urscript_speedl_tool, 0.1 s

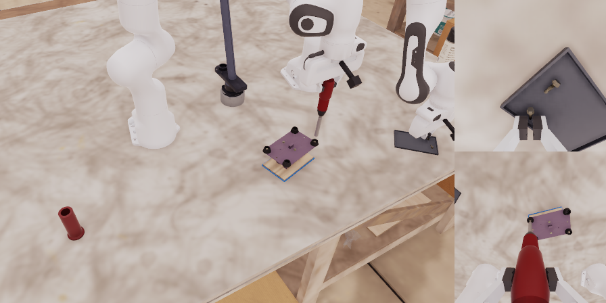R 295 638 932, 0 100 0, -88 0 -48, 37. L 734 924 1035, 0 100 0, -87 0 -50, 6. Camera 1705, 0 70 72, 100 0 0

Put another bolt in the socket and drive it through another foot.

speedl(in_tool([0.000, 0.000, 0.000, 0.00, 0.00, 0.00]), a=5) # right
rq_move(168) # right
speedl(in_tool([0.016, -0.003, -0.003, 0.00, 0.00, 0.00]), a=5) # left
rq_move(229) # left
